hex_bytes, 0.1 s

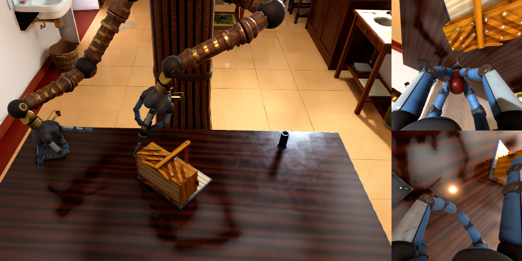R -575 1095 1087, 54 84 -3, 32 -24 -92, 10, tips 0 -15 162, 143 0 160, 0 15 163, -146 0 158. L -183 872 1021, -40 91 -7, 90 37 -22, 28, tips 0 23 177, 22 0 177, 1 -24 178, -24 0 178. Base. Camera 1982, 1 66 75, 100 -2 0

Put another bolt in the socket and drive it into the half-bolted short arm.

7477367CD86274278CF258008008008008008008008008008008008007CE8BA77C7228928ADEF6800800800800800800800800800800800800800800800
